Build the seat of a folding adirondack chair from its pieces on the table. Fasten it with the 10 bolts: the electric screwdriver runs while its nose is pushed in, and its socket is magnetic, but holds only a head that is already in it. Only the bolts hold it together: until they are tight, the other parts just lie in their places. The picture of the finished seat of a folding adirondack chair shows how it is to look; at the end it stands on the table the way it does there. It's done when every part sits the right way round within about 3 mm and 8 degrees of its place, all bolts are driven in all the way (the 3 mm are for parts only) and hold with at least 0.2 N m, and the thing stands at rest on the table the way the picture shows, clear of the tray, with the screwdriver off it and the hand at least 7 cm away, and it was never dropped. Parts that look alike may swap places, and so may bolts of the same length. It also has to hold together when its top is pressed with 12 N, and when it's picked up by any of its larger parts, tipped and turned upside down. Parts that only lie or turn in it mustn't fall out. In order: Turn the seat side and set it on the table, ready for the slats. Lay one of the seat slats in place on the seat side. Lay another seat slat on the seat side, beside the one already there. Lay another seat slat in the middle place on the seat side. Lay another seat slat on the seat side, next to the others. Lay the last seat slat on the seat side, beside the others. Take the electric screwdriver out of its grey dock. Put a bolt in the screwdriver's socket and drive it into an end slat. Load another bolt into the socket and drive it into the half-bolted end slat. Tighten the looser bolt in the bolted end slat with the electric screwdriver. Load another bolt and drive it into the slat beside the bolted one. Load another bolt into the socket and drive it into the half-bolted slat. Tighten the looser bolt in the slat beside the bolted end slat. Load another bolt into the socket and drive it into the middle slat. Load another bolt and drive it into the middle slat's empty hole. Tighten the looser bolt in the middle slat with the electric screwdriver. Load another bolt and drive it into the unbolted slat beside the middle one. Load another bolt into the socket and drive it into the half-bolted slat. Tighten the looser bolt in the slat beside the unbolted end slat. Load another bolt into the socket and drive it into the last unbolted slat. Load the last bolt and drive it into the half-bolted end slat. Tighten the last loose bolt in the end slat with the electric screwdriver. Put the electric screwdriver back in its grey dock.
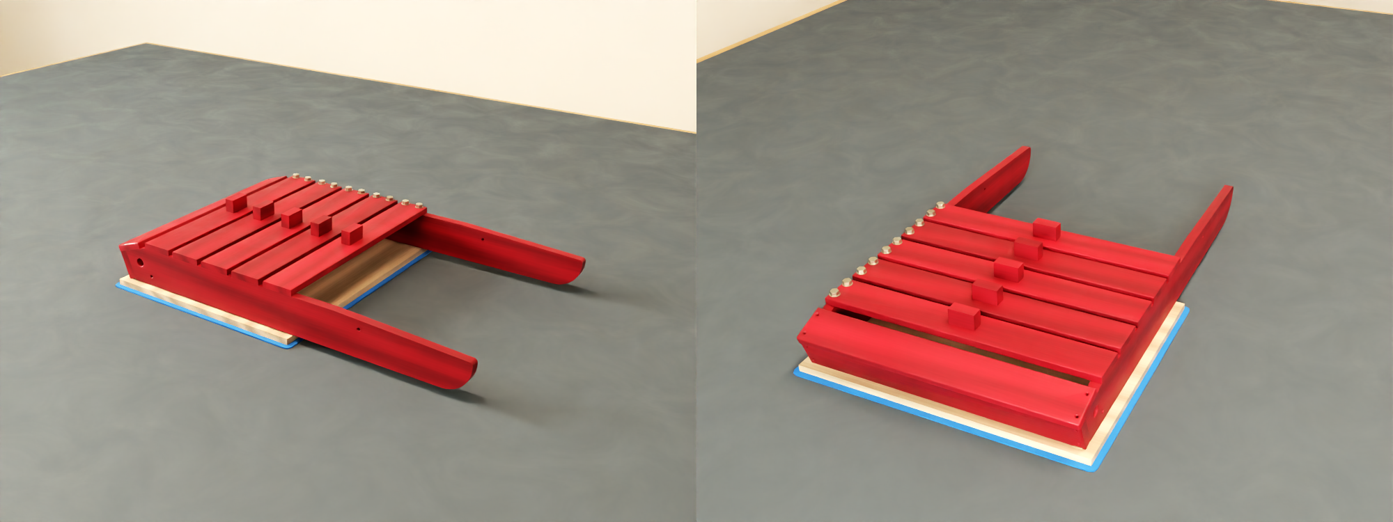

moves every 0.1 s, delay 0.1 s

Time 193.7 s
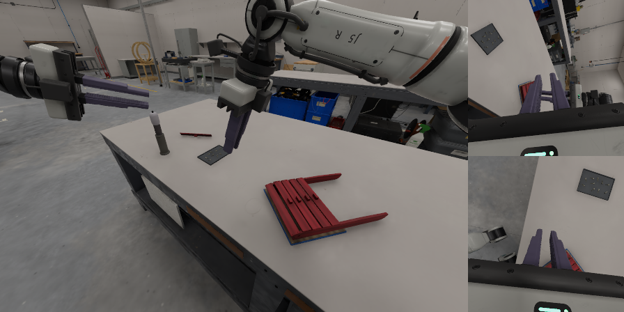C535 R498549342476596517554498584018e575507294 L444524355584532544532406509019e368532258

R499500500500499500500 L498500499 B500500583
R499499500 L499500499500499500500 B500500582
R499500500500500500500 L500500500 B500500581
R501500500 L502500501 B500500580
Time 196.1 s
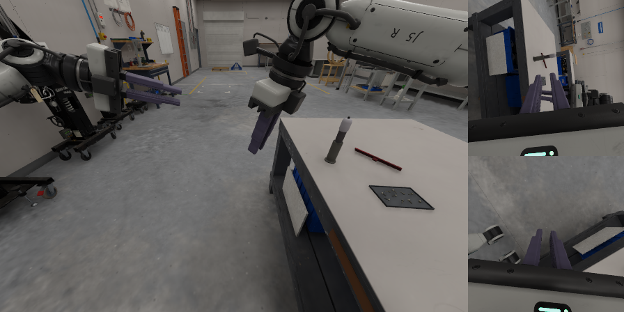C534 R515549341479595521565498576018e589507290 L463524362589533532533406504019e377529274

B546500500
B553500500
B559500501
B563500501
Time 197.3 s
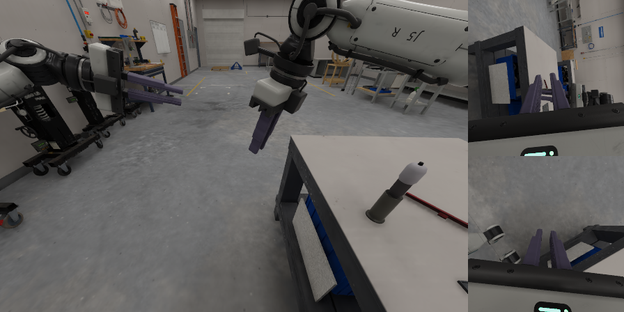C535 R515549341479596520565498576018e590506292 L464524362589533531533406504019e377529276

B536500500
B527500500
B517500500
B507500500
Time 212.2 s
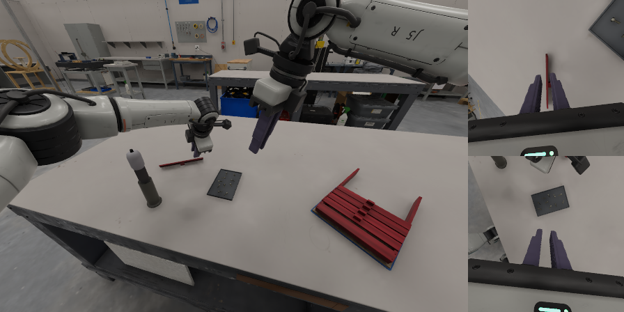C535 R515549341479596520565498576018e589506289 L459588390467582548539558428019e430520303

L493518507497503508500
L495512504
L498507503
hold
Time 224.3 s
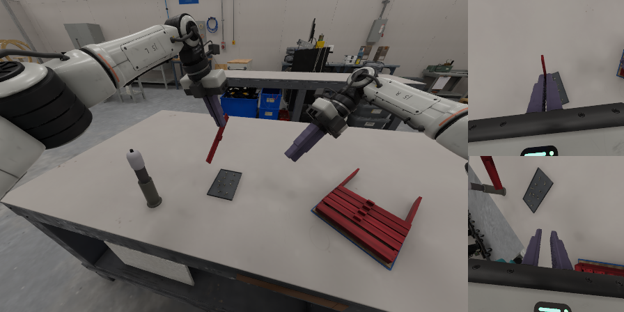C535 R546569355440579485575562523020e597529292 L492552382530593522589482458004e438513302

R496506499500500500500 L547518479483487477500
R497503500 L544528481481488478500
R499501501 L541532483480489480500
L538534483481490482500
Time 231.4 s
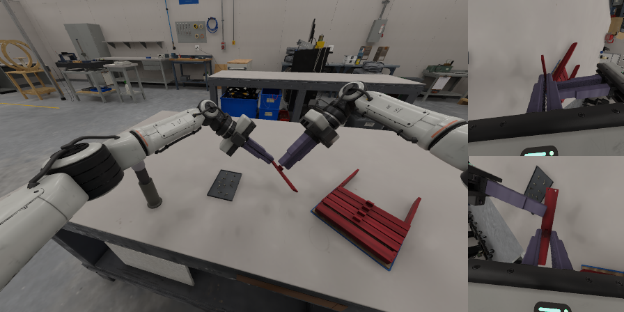C535 R542576354439578485575563522020e598533292 L531579365578563494562424518004e435542306

R496505499
hold
hold
R500500500499500500480
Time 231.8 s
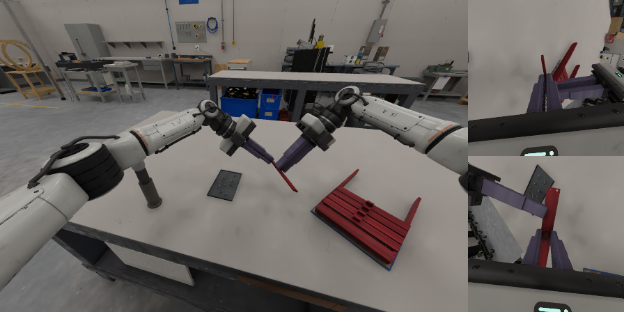C535 R540578354439578485574563522020e599534292 L531579365578563494562424518004e435542306

hold
R499500500500500500500
R500500500
hold
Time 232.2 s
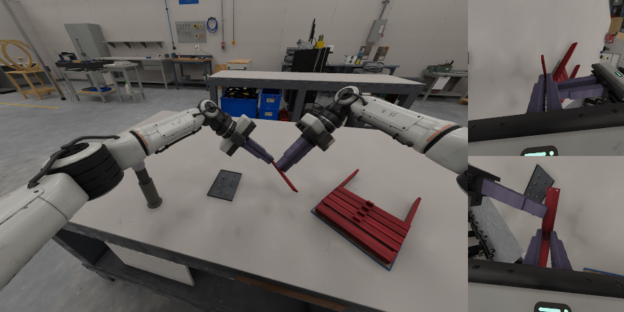C535 R540578354439578484574563521008e598534292 L531579365578563494562424518004e435542306

hold
R500500500
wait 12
L500500501499499500515
hold
hold
hold
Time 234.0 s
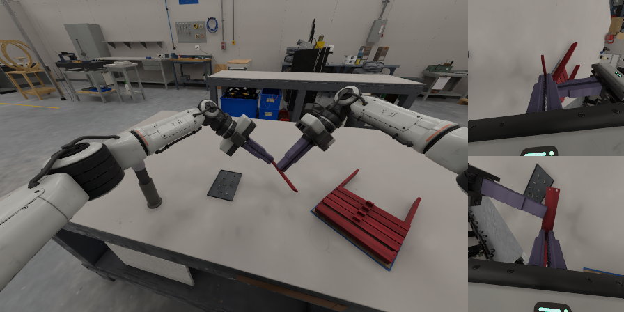C535 R540578354439577484574563521007e598534292 L531579365578563494562424519004e435541306

L500500499500500500500
hold
L498499500
L494495501
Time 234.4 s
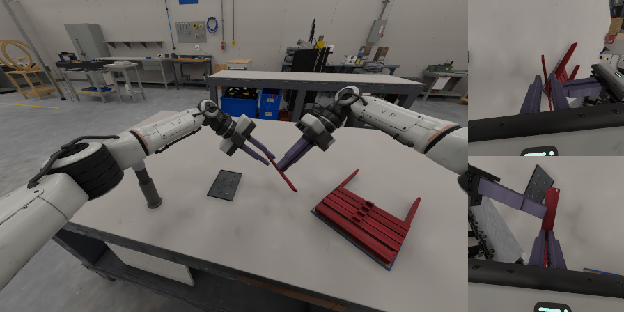C535 R540578354439577485574563522007e598534292 L531579365578563494562424519019e435541306

L488488501
R501500500 L479479501
R505500499 L473472501
R513500497501499498500 L474469502
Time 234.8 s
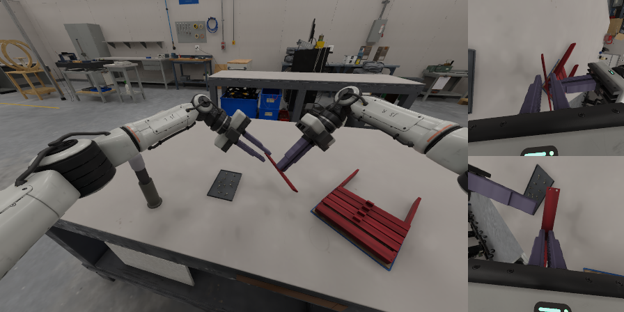C535 R540578354439577484574563522007e598534292 L525573365578563494562424519019e431539305

R525501494503498496500 L479472501
R538502491505496492500 L486479501
R548503488506495489500 L493487500
R553503487507493487500
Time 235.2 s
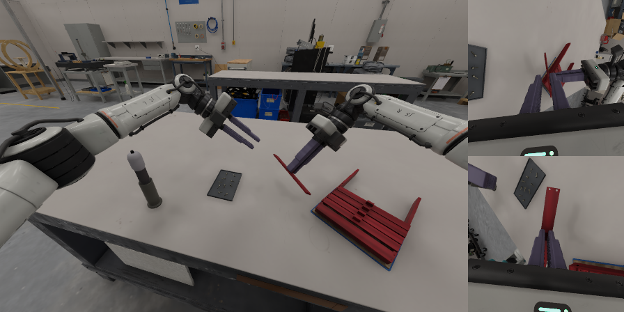C535 R551578351444582486578557527007e604533288 L516562366578563494562424519019e425533304

R556503487508492486500 L500499500
R556503487507492485500
R556503487507492485500
R557503486506492484500e518491478
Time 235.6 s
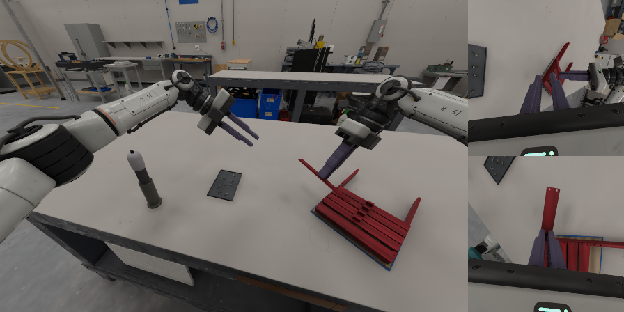C535 R574579346464593492584536541007e614530279 L516560366578563494562424519019e425533304

R557505486506492484500
R554509487505492485500
R549514488504492487500
R539519491503493489500
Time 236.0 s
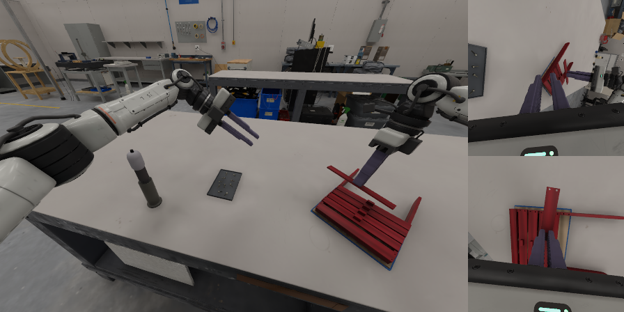C535 R599580340487599498583512554007e623527269 L516559366578563494562424519019e425532304

R527522494502496491500
R514520497501498494500
R506516499
R501510499
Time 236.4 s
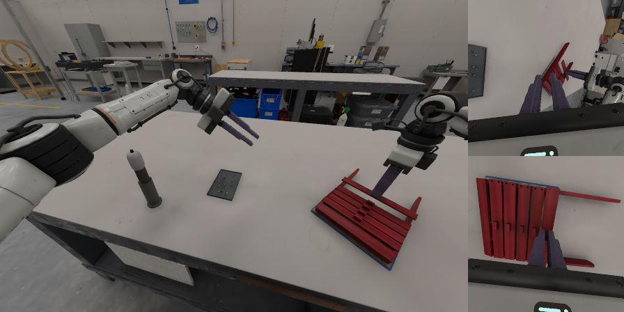C535 R611589337501600501580499560007e627530263 L516559366578563494562424519019e425532304

R500505500
hold
hold
R499500500
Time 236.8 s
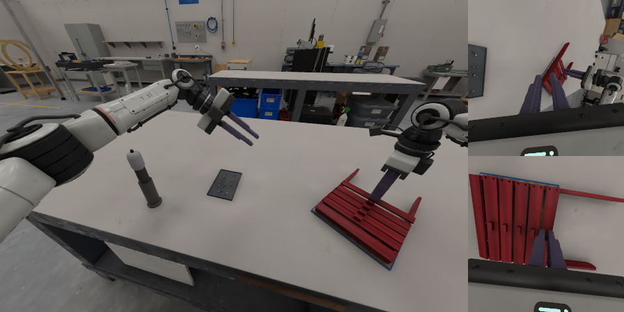C535 R611592337501600501580498560007e627531263 L516560366578563494562424519019e425532304

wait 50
R500501500500499500500
R499502500
R499503501
R499503501501500500500
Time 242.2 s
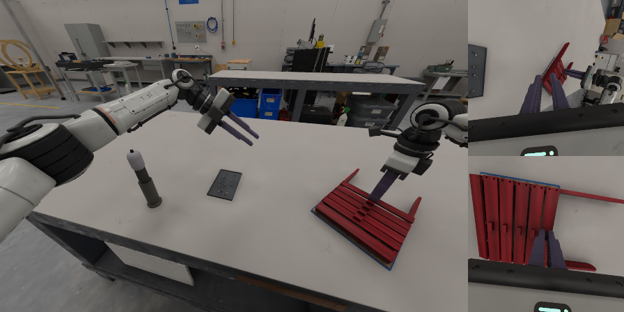C535 R611592337501600501579499561007e627531263 L516560366578563494562424519019e425532304

R500502500
R500502500
hold
R500501500
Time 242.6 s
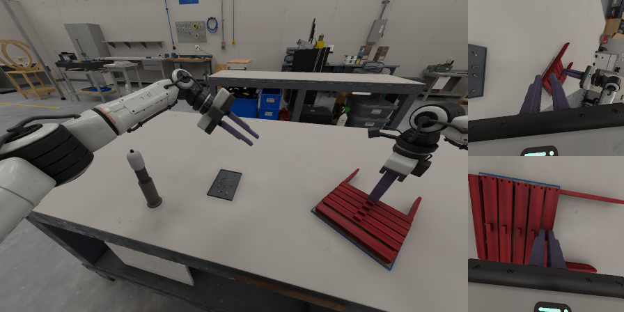C535 R611593337501600502579498561007e627531263 L516559366578563494562424519019e425532304

hold
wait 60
R500501500500500500514
R500501500500500500510
hold
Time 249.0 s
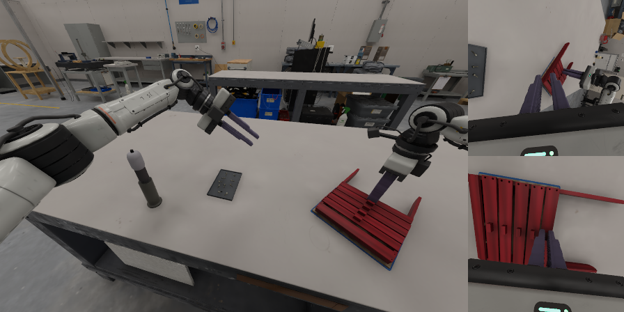C535 R611593337501600502579498561007e627531263 L516560366578563494562424519019e425532304

hold
R500499500 L499500500
R499494500 L495498500
R496487500 L488494500
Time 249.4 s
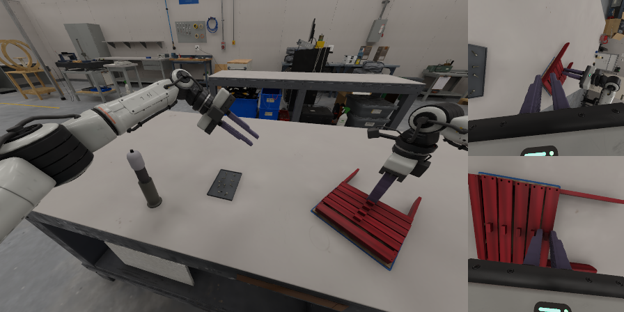C535 R611593337501600502579498561017e627532263 L515560366578563494562424519019e425532304

R488480500501499501500 L477488500
R479475499502499503500 L467484501
R467474499503498504500e498489501 L459481502
R457478498503497505500 L454479502e480488493
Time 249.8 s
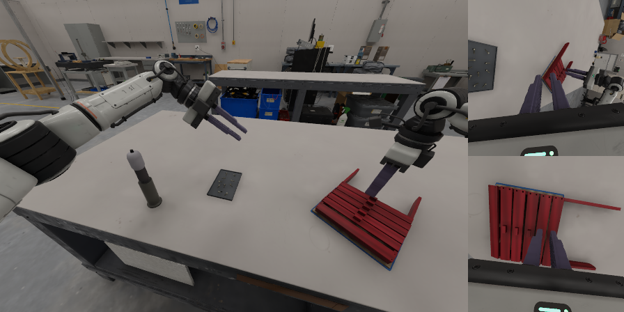C535 R606585337499600504579499562017e627529263 L506555366578563494562424519019e420531303

R451483498503497506500 L453478501
R449487498504497507500 L454479501
R448491498505497508500 L456480502
R447492498505497508508 L459479502
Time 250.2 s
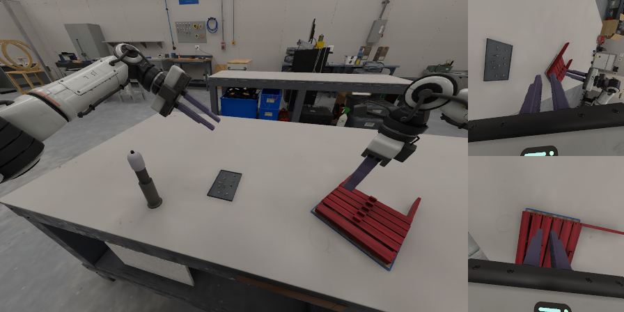C535 R582577335489599510575502566017e625526264 L483545367578562495562424519019e411526300

R447491498505497508500 L467483501
R446491498505496508514 L475489500
R446491498506496508500 L485493500
R447491498506496508507 L493497500
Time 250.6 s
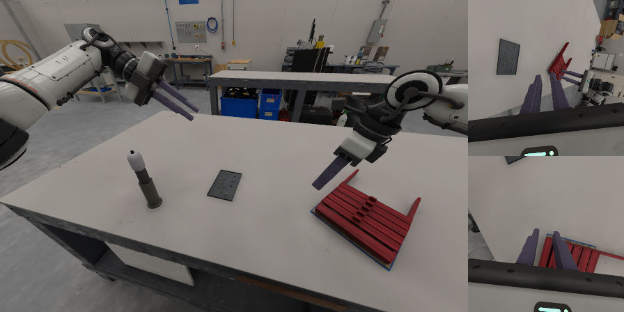C535 R559574334477596517571505570031e623526268 L469538367578562494562424519019e410522298

R447492499506496508500e490496511
R447492500506497509506 L500500500
R448491499507497508500
R448491498507496508506
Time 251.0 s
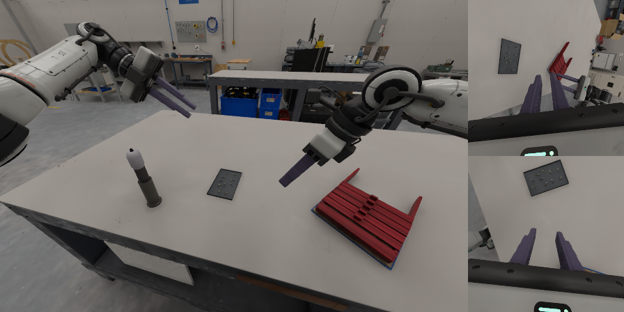C535 R535568334465590524567506574044e618523274 L468536367578563494562424519019e411520299

R447491497507496508500
R448491498507497508507
R448490499507497508500e481496516
R448490499507497508500
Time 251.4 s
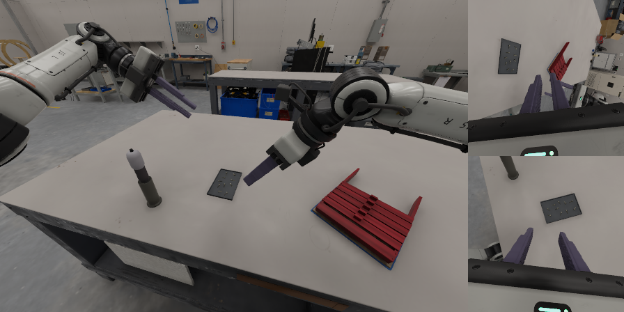C535 R512565332454583531562506578057e611523281 L468536367578563494562424519019e411520299

R448490499508497508500
R447490498508497508505
R447491498507497507500
R447491499507497507500e467496517
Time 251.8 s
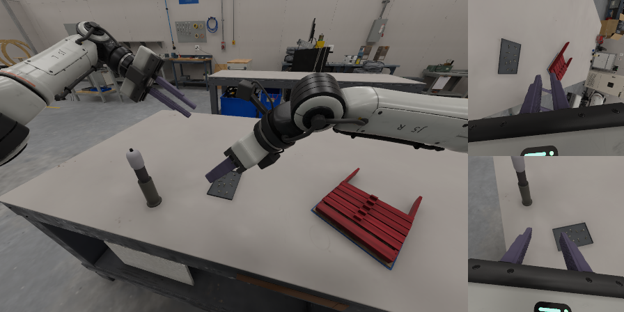C535 R489560331443573537558504581062e599521289 L468536367578563494562424519019e411520299

R447492499507498507500
R447494500507498506500
R448498502506498506500
R450501505506498506500
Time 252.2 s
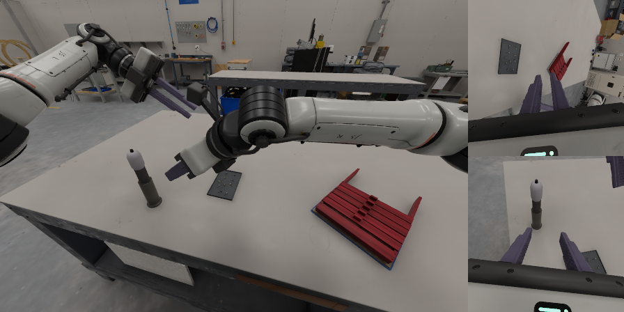C535 R465558331435564542555501584062e583521297 L468537367578563494562424519019e411520299

R453506509505499505500e461508509
R456511512504499503500
R465513513
R475513512502500501500
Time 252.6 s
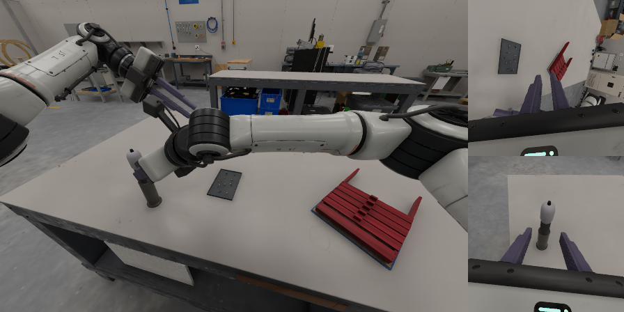C535 R445562334431558544553499585062e566524301 L468537367578563494562424519019e411520299

R486511509
R493507506
R498503504
hold
